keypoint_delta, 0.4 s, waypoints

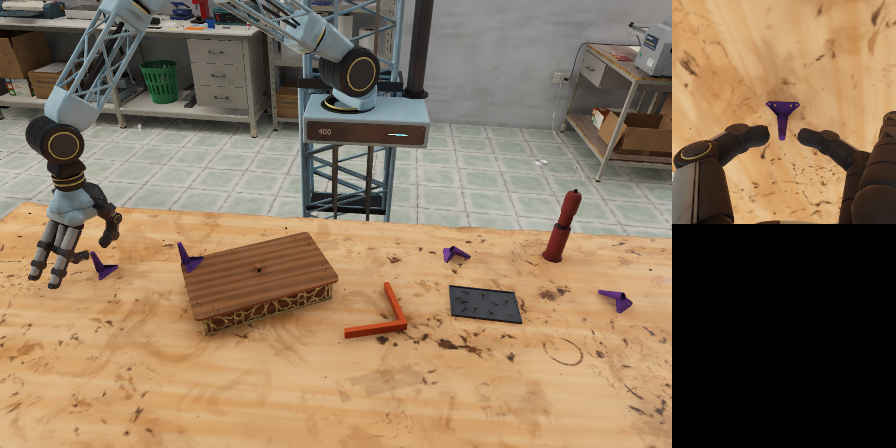R -550 641 828, 0 100 0, -42 0 -91, 34, tips 0 -30 158, 30 125 157, 0 27 160, -30 124 157. Camera 702, 1 56 83, 100 -2 0

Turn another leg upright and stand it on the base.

R490520506498500496502500504t500501500i500498502m500495499r500498501
